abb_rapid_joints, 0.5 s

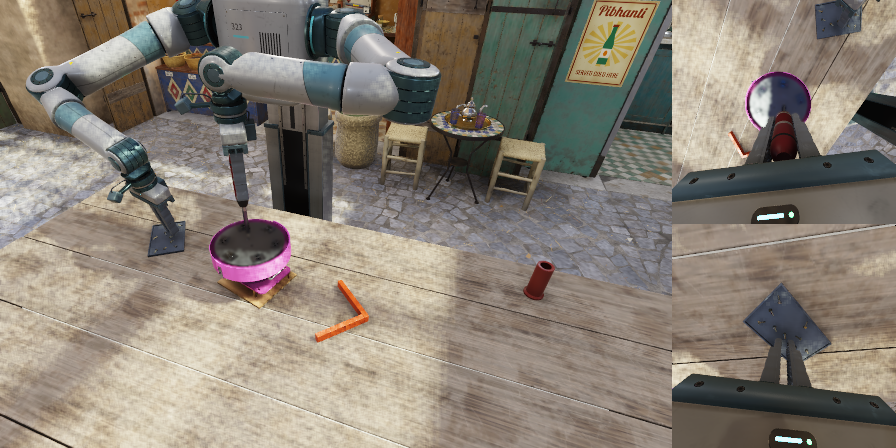R joints 68 38 -98 111 -103 77 88, 454 -160 33, -20 5 -98, -25 -97 1, 10. L joints 86 37 -85 120 -91 94 27, 513 145 261, -1 -1 -100, -82 -57 1, 30. Torso joints 764. Base. Camera 1125 577 698, -76 -26 -59, -33 94 2
T_ROB_R: MoveAbsJ [67.7,38.4,-97.9,110.8,-102.9,76.8,88.5], vmax, fine, tool0;
T_ROB_R: g_MoveTo 10.3;
T_ROB_L: MoveAbsJ [86.0,37.4,-84.6,119.5,-91.1,93.7,27.0], vmax, fine, tool0;
T_ROB_L: g_MoveTo 30.2;
Set_torso [764.4];
Set_base [0.0,0.0,0.0];

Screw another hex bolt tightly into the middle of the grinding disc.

T_ROB_R: MoveAbsJ [67.2,38.2,-98.1,110.5,-103.4,76.5,88.5], vmax, fine, tool0;
T_ROB_L: MoveAbsJ [85.6,37.6,-84.8,119.4,-91.6,93.4,26.7], vmax, fine, tool0;
T_ROB_L: g_MoveTo 19.6;
Set_base [0.0,-0.2,0.0];
